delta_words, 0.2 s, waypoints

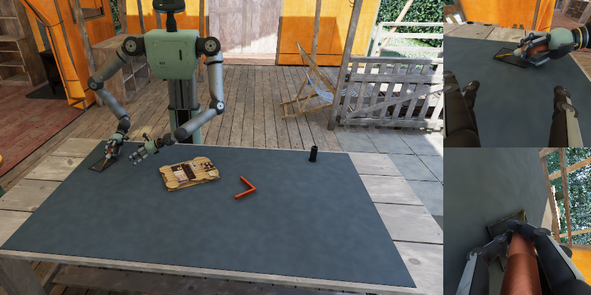R -694 944 1483, -21 46 -86, -36 -86 -37, 26, tips 0 -14 144, 23 -8 143, 0 29 147, -23 -2 145. L -515 901 1443, -90 42 8, 9 0 100, 126, tips 0 76 145, 23 -102 130, 0 -74 147, -23 -102 129. Base. Camera 987, 0 52 86, 100 0 0

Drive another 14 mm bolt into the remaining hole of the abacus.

R right 2 near 2 cw 3 tipright 7 close 15t500523488i500500500m500468488r500497499 L right 0t500500500i500499498 B500500500
